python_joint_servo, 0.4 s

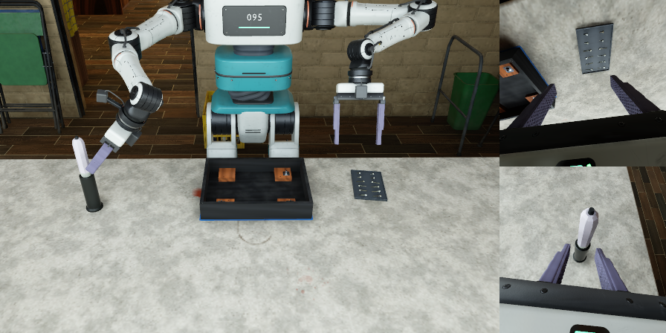R joints 86 29 -93 55 -124 106 -59, 583 -430 160, -10 -63 -77, -99 15 0, 50. L joints 106 72 -114 127 67 -67 54, 458 300 150, 42 0 -91, 11 99 5, 110. Torso joints 346. Base. Camera 1538 -31 781, -83 1 -56, 1 100 0
right.servo_j([1.499, 0.511, -1.618, 0.952, -2.161, 1.851, -1.036])
right.gripper.move(0.050)
left.servo_j([1.852, 1.257, -1.981, 2.223, 1.173, -1.169, 0.941])
left.gripper.move(0.110)
torso.move(0.346)
base.move(0.000, 0.000, 0.000)

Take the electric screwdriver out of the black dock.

right.servo_j([1.498, 0.520, -1.617, 0.960, -2.162, 1.849, -1.035])
right.gripper.move(0.038)
